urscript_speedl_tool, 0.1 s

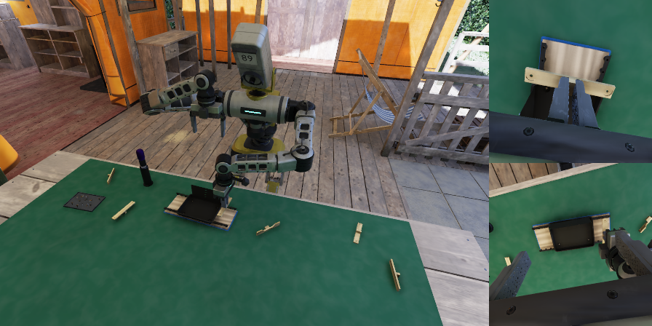R -135 499 903, 1 100 0, 96 -1 -26, 110. L -68 764 762, -1 100 1, -35 0 -94, 7. Base. Camera 852, 1 59 81, 100 -2 0

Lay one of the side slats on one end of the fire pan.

speedl(in_tool([0.000, 0.000, 0.000, 0.00, 0.00, 0.00]), a=5) # right
rq_move(0) # right
speedl(in_tool([-0.037, 0.004, 0.070, -0.01, -0.01, -0.04]), a=5) # left
rq_move(254) # left
set_base([0.000, 0.000, 0.00])
